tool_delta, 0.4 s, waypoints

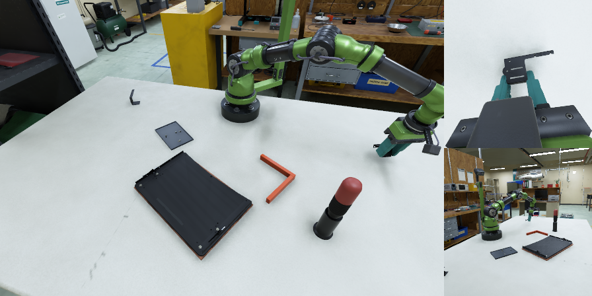R 524 497 495, -2 98 19, 100 0 7, 32. Camera 542, -2 69 73, 100 2 0

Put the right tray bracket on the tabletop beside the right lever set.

R487446419493506547494
